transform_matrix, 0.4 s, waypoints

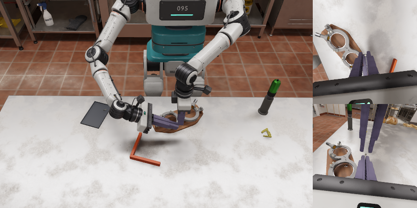R 557 -41 79, 3 91 -40, 100 -3 0, 2. L 557 -20 115, 0 0 -100, 100 -2 0, 14. Base. Camera 1245 -138 984, -67 2 -74, 2 100 0
right matrix: 0.015 1.000 0.026 0.557 0.404 -0.030 0.914 -0.041 0.915 -0.003 -0.404 0.079; gripper: 0.002
left matrix: 0.018 1.000 0.001 0.557 1.000 -0.018 -0.004 -0.020 -0.004 0.001 -1.000 0.115; gripper: 0.014
base: 0.000 0.000 0.000

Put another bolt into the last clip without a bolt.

right matrix: 0.015 1.000 0.026 0.557 0.404 -0.030 0.914 -0.041 0.914 -0.003 -0.405 0.079; gripper: 0.000
left matrix: 0.018 1.000 0.001 0.558 1.000 -0.018 -0.004 -0.019 -0.004 0.001 -1.000 0.104
